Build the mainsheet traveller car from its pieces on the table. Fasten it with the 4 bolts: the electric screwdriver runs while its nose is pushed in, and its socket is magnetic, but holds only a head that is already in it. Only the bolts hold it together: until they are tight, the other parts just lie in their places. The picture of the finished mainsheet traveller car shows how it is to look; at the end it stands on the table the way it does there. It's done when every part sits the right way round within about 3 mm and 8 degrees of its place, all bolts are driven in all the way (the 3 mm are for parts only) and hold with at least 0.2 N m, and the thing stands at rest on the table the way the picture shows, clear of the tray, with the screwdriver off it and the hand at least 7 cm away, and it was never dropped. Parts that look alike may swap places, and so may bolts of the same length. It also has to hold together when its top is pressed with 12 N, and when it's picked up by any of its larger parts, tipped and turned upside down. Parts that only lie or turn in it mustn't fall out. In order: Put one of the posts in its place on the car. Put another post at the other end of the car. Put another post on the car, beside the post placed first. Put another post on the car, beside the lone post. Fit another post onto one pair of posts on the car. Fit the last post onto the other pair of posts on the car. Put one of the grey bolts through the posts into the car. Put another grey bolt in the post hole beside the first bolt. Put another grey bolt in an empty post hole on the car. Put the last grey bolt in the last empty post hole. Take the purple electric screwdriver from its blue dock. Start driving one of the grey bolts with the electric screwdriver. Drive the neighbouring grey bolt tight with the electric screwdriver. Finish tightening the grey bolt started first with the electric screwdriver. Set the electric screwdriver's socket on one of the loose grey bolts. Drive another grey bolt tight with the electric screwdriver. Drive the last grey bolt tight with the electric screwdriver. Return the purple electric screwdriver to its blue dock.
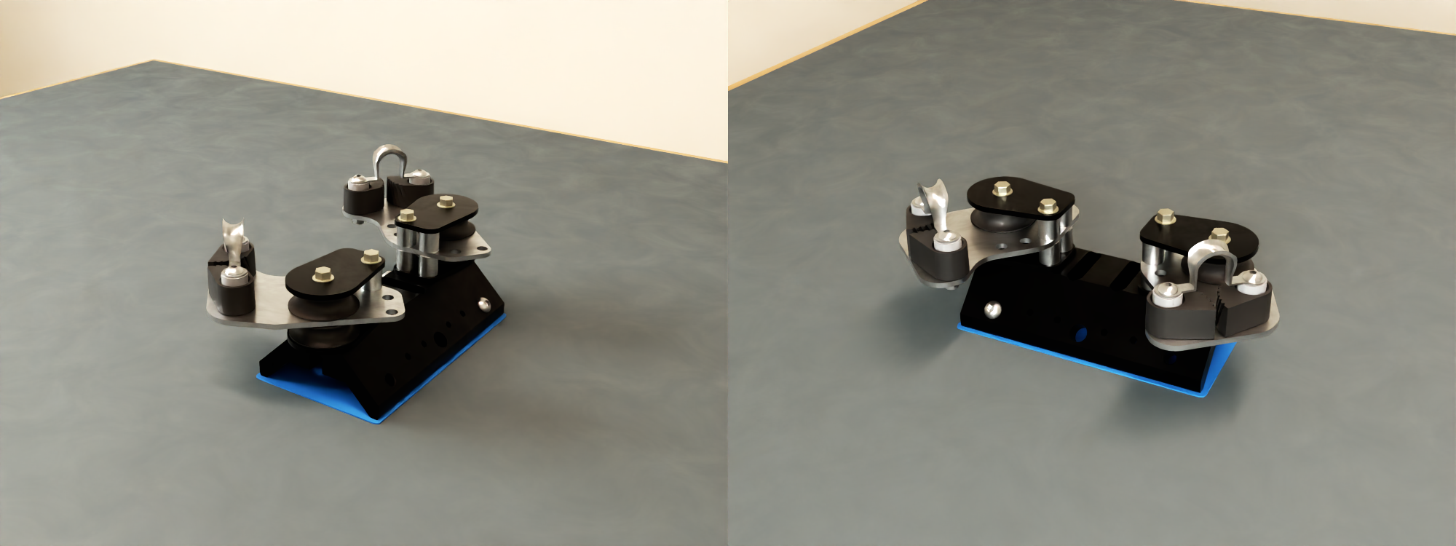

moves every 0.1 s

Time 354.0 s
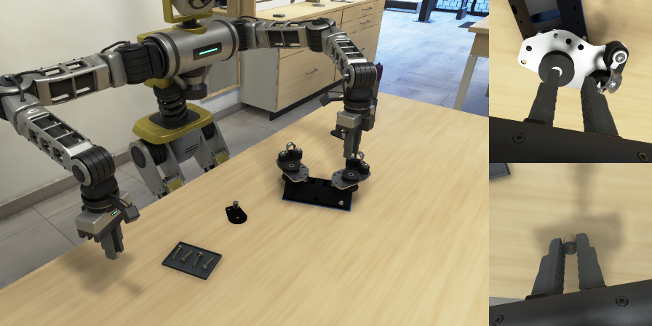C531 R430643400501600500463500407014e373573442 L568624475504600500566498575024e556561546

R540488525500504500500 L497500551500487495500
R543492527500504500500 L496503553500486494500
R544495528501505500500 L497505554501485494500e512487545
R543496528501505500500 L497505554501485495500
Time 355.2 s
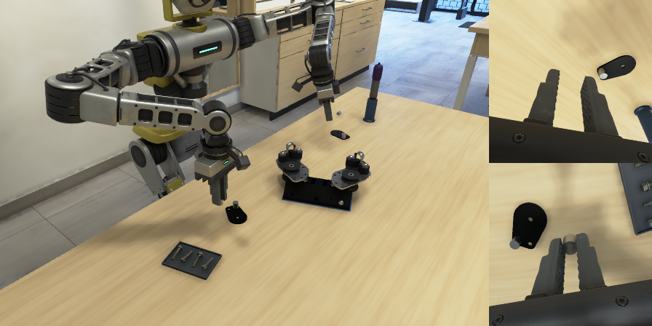C531 R484636436501600500444500417014e414566425 L567628543527596512504487599024e563554605

R544495529500505500500 L509503555501483493500
R544495529501505499500 L512503554501482493500
R544496528500505499500 L514504553501482493500e477527546
R544495527500505499500 L517504552501481492500
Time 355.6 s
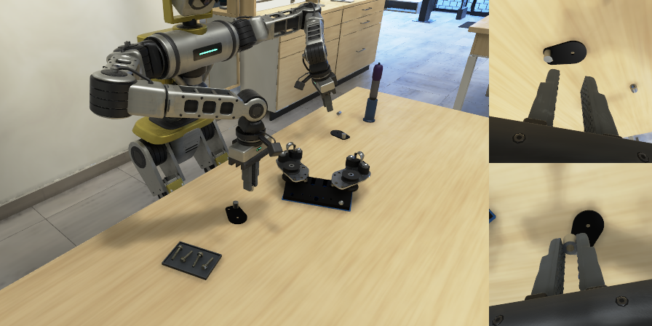C531 R503634448500600500438500421014e436564426 L571629566533592520478487597024e554564626

R543495527500504500500e547496513 L520504552501481492500
R542496527500504500500 L521504551501481492500
R542497528500505499500 L523506551501481492500
R542498528500505499500 L524506551501480491500e474511522
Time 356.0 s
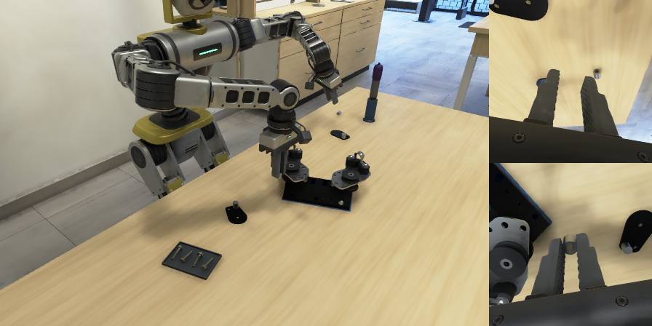C531 R521632460500600500433500426014e456563433 L580631588536588530450491586024e541573641

R542497528500505499500 L524505550501480491500
R539498526500504499500 L524507547501481492500
R529506519500503500500 L520517541501484493500
R519512511500502500500 L515526533501487494500
